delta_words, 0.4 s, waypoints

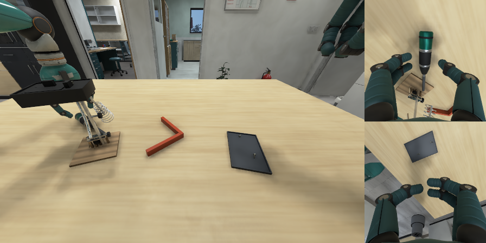R 261 29 231, 0 100 0, 50 0 87, 6, tips 0 -12 129, 12 11 131, -12 11 131. L -371 213 385, 0 100 0, 57 0 82, 54, tips 0 36 145, 12 -35 147, -12 -35 147. Base. Head 0 35. Camera 285, 0 57 82, 100 0 0

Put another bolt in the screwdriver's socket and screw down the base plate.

R right 0 close 1t500501500i500499500m500500500 L down 6 tipaway 0 open 1t500500500i500500500m500499500 B500501500
